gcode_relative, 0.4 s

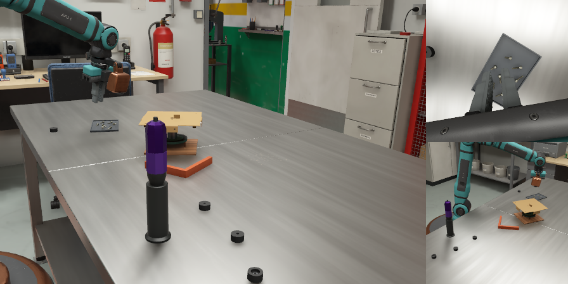R 558 366 101, -8 18 -98, 91 41 0, 14. Base. Camera 155 -1115 398, 49 82 -29, 86 -51 2

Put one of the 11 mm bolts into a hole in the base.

G91 G1 X-1.2 Y-0.7 Z-7.2 A-0.1 B0.2 C-15.8 S13.6
